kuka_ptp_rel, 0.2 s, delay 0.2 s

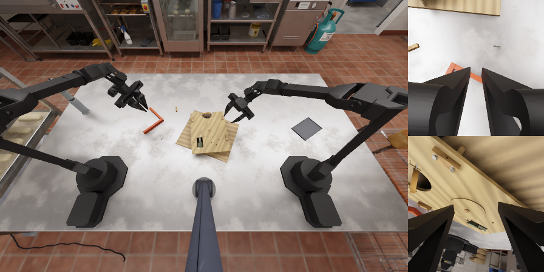R joints 37 13 106 42 57 56, 333 -125 855, -19 56 -81, -70 -65 -28, 46. L joints 18 -2 110 27 75 -100, 345 283 914, -15 -41 -90, -94 34 0, 12. Head 0 60. Camera -93 0 1412, 50 0 -87, 0 -100 0

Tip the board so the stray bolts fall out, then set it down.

R: PTP_REL {A1 -1.44, A2 0.01, A3 0.48, A4 2.35, A5 -0.96, A6 4.71}
